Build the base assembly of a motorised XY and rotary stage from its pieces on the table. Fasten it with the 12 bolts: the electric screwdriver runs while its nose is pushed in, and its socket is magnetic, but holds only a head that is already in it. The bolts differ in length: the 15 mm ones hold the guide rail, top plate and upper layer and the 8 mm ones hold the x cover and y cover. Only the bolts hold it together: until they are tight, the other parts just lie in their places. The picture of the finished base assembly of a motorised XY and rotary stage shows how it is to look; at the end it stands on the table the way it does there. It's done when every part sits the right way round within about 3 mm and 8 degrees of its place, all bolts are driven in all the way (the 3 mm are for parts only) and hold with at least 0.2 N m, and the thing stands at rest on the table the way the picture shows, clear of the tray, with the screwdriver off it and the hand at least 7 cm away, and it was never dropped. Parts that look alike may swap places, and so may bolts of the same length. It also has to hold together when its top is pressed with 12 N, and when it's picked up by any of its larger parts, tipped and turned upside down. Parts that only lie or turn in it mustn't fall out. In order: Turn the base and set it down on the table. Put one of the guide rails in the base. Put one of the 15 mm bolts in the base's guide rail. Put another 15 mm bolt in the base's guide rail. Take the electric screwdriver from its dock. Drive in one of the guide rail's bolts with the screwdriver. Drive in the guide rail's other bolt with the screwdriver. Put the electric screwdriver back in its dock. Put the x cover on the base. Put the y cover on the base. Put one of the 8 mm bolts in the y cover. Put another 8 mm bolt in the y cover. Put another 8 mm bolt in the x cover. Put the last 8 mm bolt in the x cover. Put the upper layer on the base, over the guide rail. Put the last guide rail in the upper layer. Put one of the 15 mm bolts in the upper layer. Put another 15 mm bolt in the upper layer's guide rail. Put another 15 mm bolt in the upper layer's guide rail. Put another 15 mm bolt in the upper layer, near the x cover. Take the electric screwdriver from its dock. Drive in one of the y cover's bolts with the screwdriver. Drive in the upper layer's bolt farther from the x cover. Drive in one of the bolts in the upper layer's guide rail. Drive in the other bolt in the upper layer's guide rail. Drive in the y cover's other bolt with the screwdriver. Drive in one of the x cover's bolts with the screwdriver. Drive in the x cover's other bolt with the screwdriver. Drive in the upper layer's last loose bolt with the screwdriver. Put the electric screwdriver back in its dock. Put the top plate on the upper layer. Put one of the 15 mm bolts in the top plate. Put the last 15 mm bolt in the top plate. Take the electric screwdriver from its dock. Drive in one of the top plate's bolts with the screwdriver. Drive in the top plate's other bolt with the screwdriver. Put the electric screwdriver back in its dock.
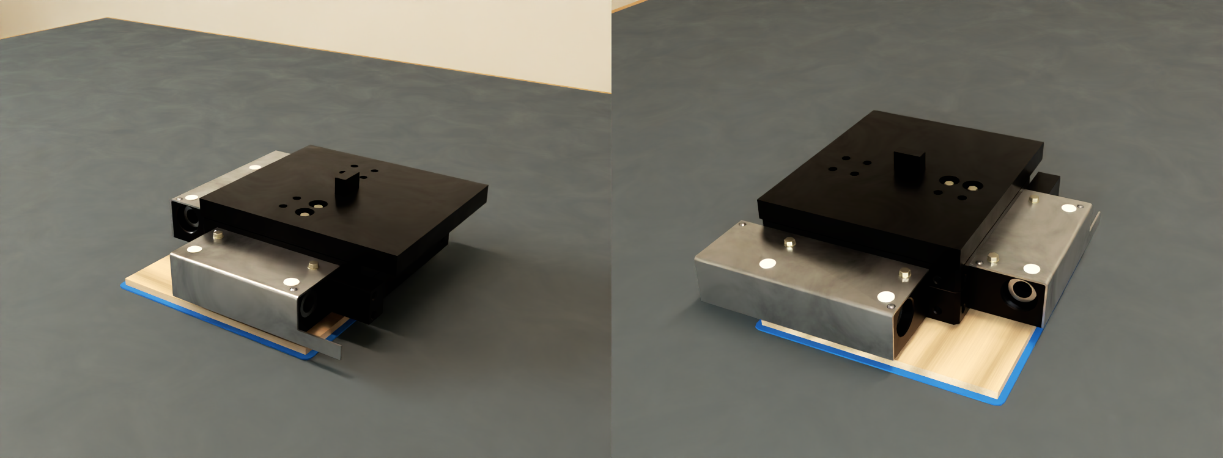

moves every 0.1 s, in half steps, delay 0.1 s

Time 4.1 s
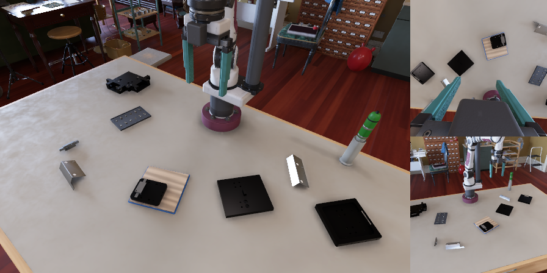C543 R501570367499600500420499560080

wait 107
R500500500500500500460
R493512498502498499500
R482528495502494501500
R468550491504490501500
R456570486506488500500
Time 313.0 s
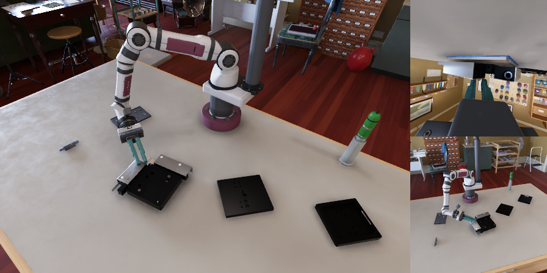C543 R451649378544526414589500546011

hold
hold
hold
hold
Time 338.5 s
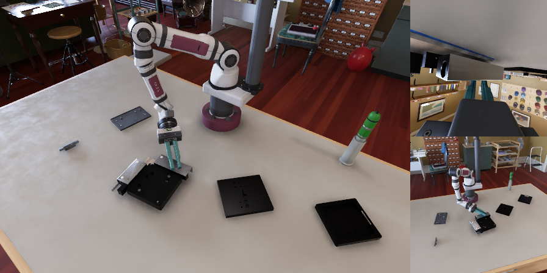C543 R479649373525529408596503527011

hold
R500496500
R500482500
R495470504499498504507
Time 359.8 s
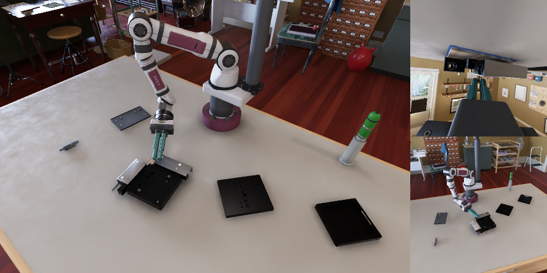C543 R463648381496527404600501496006

hold
R500502500
hold
R500502500
hold
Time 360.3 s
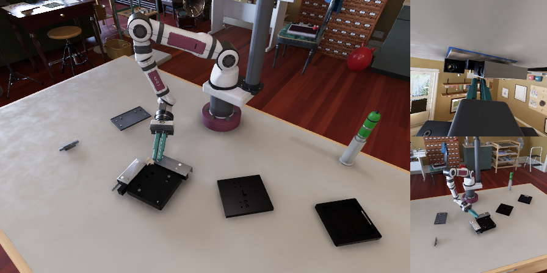C543 R463648381496527404600501496006

R500502500
hold
R498502501
hold
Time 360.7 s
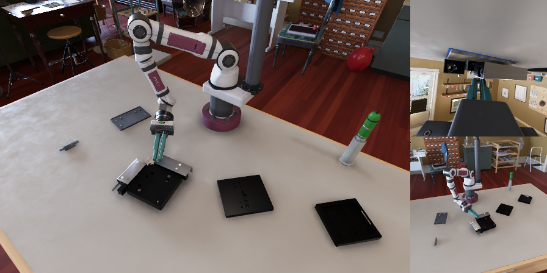C543 R463649381496527404600501496006

R500502500
R500502500
R500504500
hold
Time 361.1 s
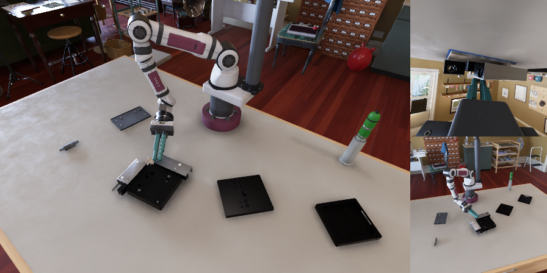C543 R462649381496527404600501496006

R500502500
hold
hold
hold
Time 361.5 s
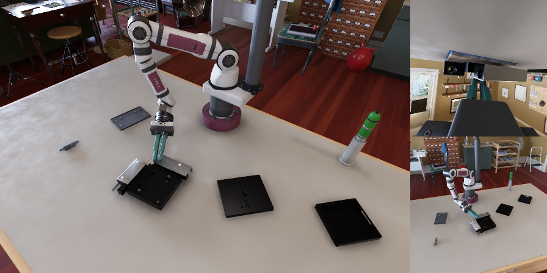C543 R462650381496527404600501496006

hold
hold
hold
hold
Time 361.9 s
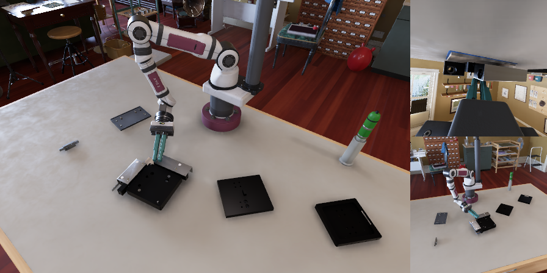C543 R462650381496527404600501496006

R500500500500502500514
R500500500500502500505
hold
hold
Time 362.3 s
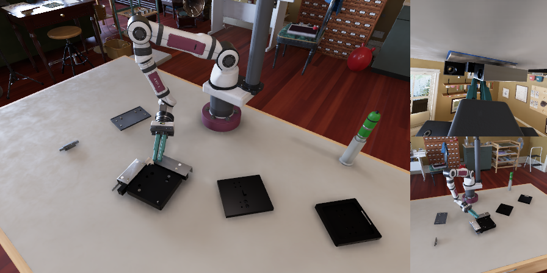C543 R462650381495527404600501495019

hold
hold
hold
hold
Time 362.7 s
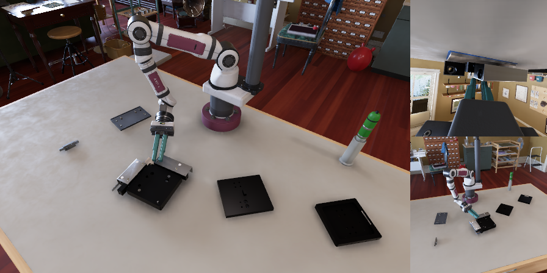C543 R462650381495527404600501495011

hold
hold
hold
hold
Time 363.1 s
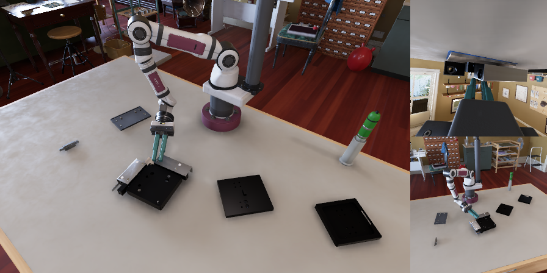C543 R462650381495527404600501495011

hold
hold
hold
hold
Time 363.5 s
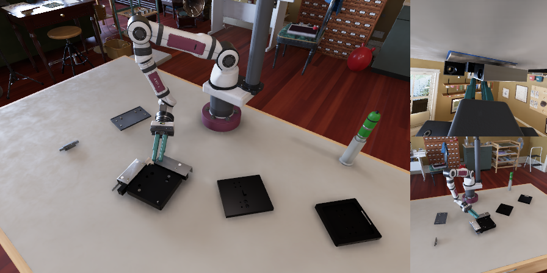C543 R462650381495527404600501495011

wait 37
R500498500
R500484500500498500500
R508470500501496502513
R538472493498480507500
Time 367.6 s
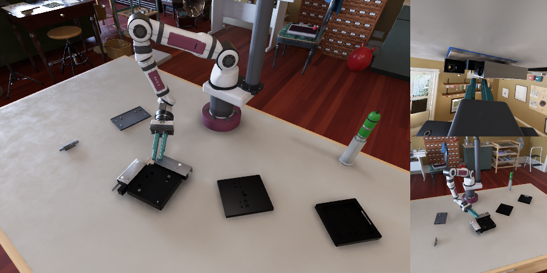C543 R463646381496527404600502497011

R569482485495462512500
R586492482493448517500
R592500480492442521500
R592502480491440524500
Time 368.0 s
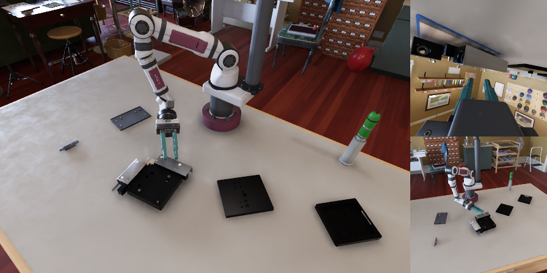C543 R480644377526525407595514530024

R586502480487440527500
R581500484485440527500
R575500485485442527500
R569502487484444528500
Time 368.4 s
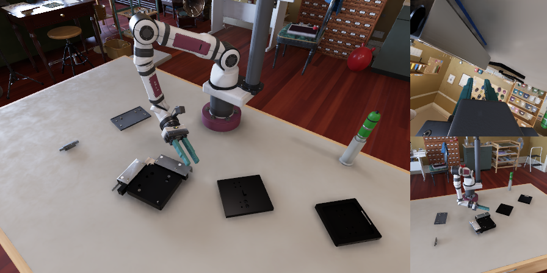C543 R499645373561526425565538566024

R567504488484442528500
R563502487482442529500
R559502486480444529500
R557502487479446527500
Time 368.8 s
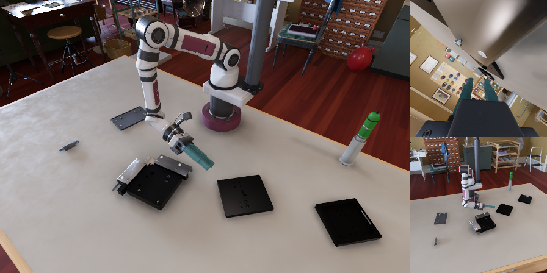C543 R512645370581533452523558578024

R557500487479446525500
R557500487479446525500
R555502487476446524500
R553502488475446522500
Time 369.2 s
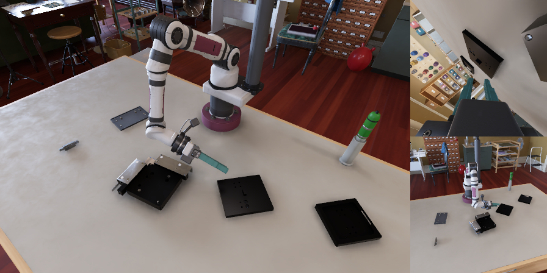C543 R523646367588543480481570568024

R552500486474446523500
R554500485474446523500
R555502487473446521500
R555502489472446519500
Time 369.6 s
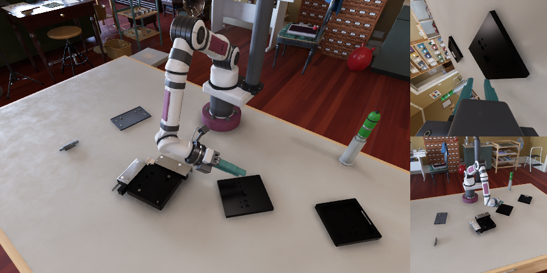C543 R535646364582557506446575538024

R557500487472446517500
R559498486472446517500
R559498486472446517500
R558500484471446515500
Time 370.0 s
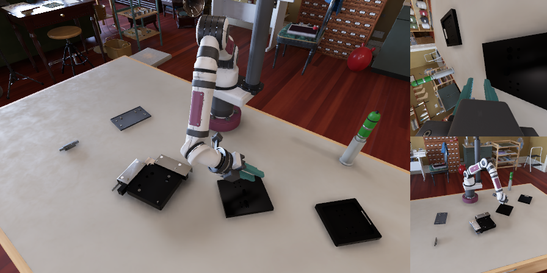C543 R546646361569568523429571502024

R560502484471446513500
R562502483471446513500
R562502485471446513500
R562502485470446511500
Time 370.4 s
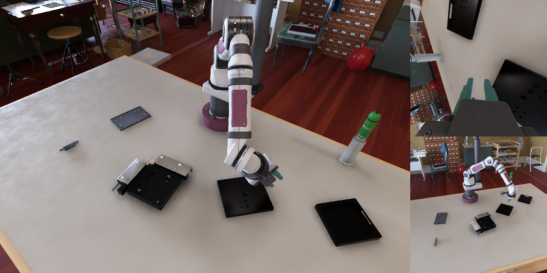C543 R559646357549581532431559458024

R564500484470446511500
R567498486470446511500
R571500487469446509500
R573500484467446510500
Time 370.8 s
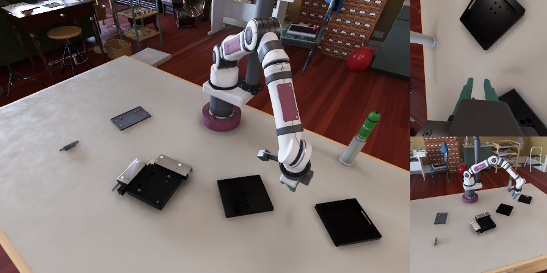C543 R573646354529591529452540422024

R574500483467446510500
R578502482467446510500
R583504483469446507500
R578504482469448507500
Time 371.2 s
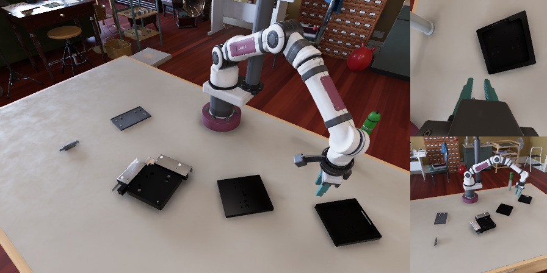C543 R590646350512598515486517402024

R570504483471454507500
R554502485476466505500
R535502491484478503500
R517500495492488500500
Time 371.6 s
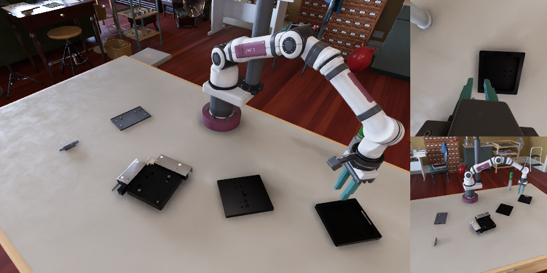C543 R602646347504600501512500401024

R506500498498496501500
hold
hold
hold
hold
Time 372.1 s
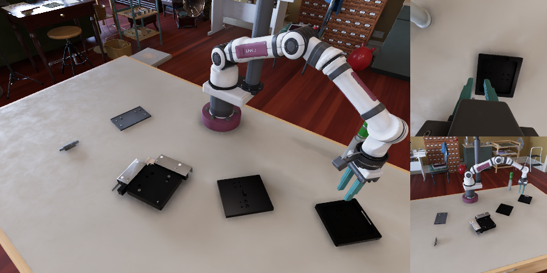C543 R603646347504600500514499401024

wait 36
R499504498
R498518499
R498532499
R498540499
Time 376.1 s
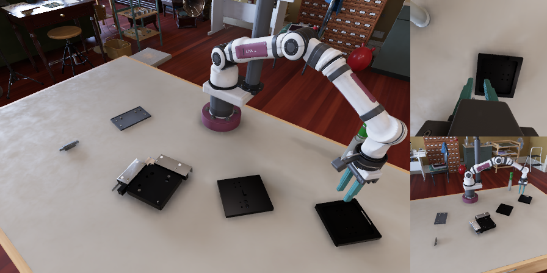C543 R603649347504600500514499401024

R498542499499500498500
R500536500
R501526502
R501520502
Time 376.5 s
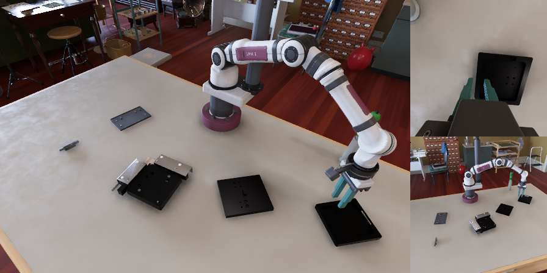C543 R603657346505600500514499401024

R502518499
R502510499
hold
hold
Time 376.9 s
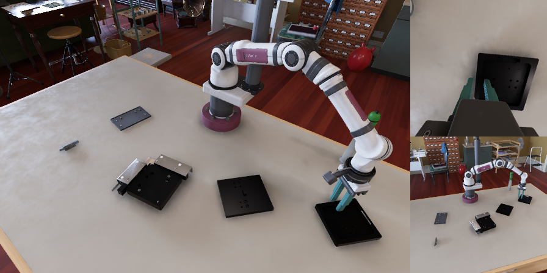C543 R603660347505600500514499401024

R500500500500500500476
hold
hold
hold
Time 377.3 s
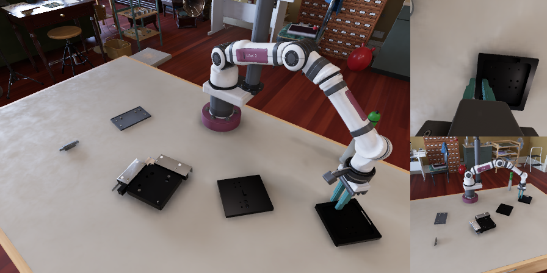C543 R603660347505600500514499401011

hold
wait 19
R500496500
R500480500
R498458499500504500500
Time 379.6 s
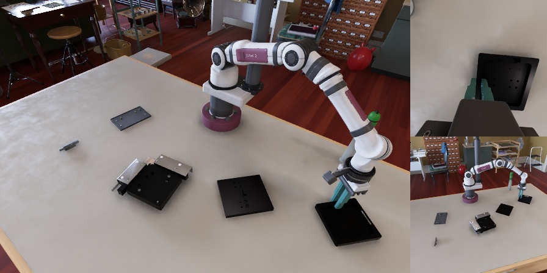C543 R603659347505600500514500401012

R484434496498514501500
R465428496498526501500
R447446497498538501500
R435472501501546502500
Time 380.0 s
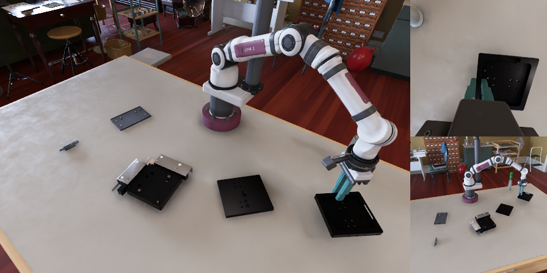C543 R596646346505600499496499400012

R430488503501550502500
R429494501499552502500
R429498499499552502500
R430498496501550502500
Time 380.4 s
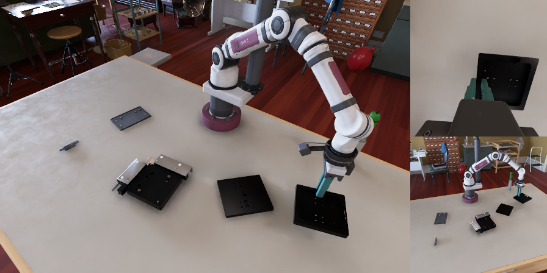C543 R581645347503600497459499409012

R430498498500550500500
R431498500499550502500
R432498502499552502500
R431498500499552502500
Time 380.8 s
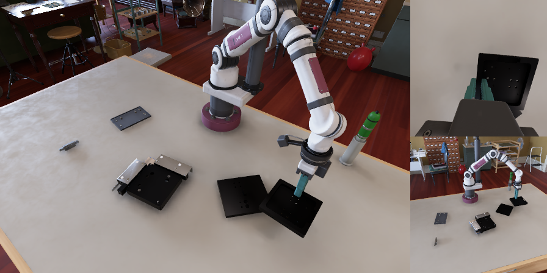C543 R566645347502600497428499431012

R429498499499552502500
R429498499501550502500
R429498501501550502500
R429496501499552504500
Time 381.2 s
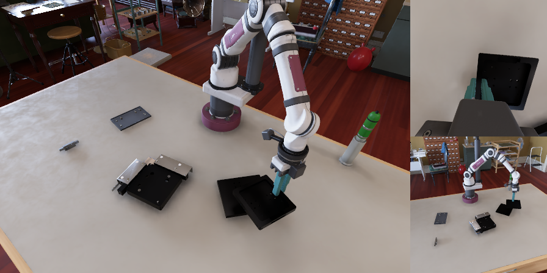C543 R551645347501600497407500462012

R427494500499552504500
R427494500501552502500
R429496499501552502500
R428496497501552502500
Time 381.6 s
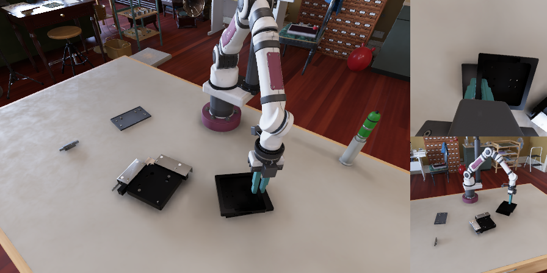C543 R536644348499600497400499500012

R426498498501552504500
R426500498501550504500
R429500499501550504500
R429498499501552502500
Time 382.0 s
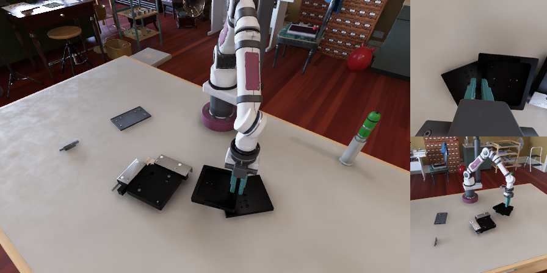C543 R519644348498600499409498542012

R427498500501552502500
R429498501501552502500
R431498500501552504500
R430498498501550504500
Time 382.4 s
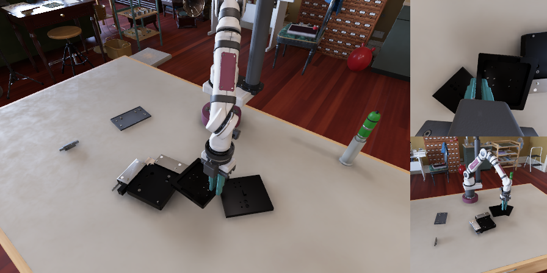C543 R506644348498600500428498570012

R431496500501550502500
R431494500501550502500
R431496500501552502500
R430498498501552502500
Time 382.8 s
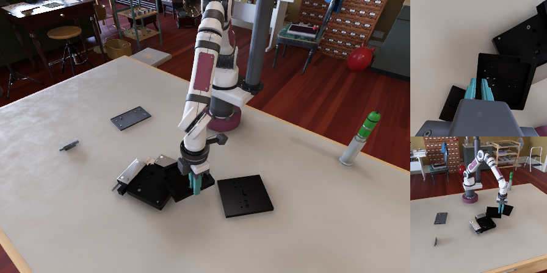C543 R491643348499600501459498591012

R429498501502550501500
R429498501502550501500
R429496501501550502500
R430496503501550502500
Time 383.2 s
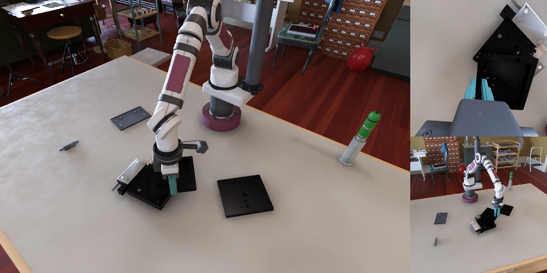C543 R476643348500600503497497600012

R432498502502550501500
R431498500502550501500
R433498500501548502500
R441504499501542502500
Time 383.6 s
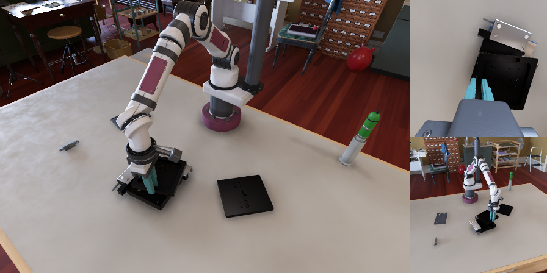C543 R462643349501600503533497594012

R463520501500528500500
R482530501500512500500
R492526502
R498514501
